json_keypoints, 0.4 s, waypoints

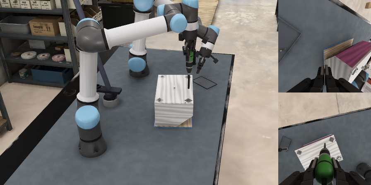R 497 -58 401, 1 0 -100, -21 -98 0, 35. L 503 271 139, -24 -58 -77, 12 -81 57, 2. Camera 736 -1582 1143, -28 80 -53, 95 29 -6
{"right": {"points": [496.3, -57.6, 520.7, 503.1, -31.2, 400.7, 491.5, -84.8, 400.7]}, "left": {"points": [532.3, 340.8, 231.5, 504.8, 261.9, 144.8, 502.1, 279.4, 132.3]}}

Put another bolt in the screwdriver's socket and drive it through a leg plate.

{"right": {"points": [456.3, 14.5, 540.0, 455.4, 36.5, 419.9, 457.3, -8.4, 420.1]}, "left": {"points": [513.9, 326.4, 234.6, 482.4, 224.7, 178.4, 469.4, 236.5, 167.9]}}
